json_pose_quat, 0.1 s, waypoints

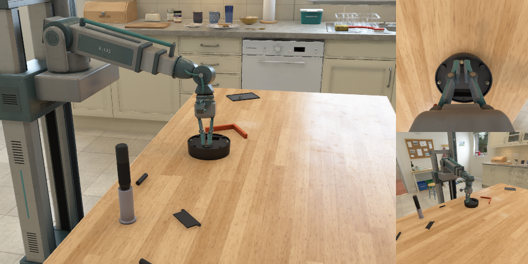R 592 -71 70, 7 -20 -98, -99 -11 -5, 8. Base. Camera 947 -1537 674, -24 90 -36, 97 25 -2
{"arm": {"position": [0.592, -0.071, 0.070], "rotation": [0.048, 0.738, -0.666, 0.094], "gripper": 0.008}, "base": [0.000, 0.000, 0.000]}

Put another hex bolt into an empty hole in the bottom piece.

{"arm": {"position": [0.592, -0.071, 0.064], "gripper": 0.000}}
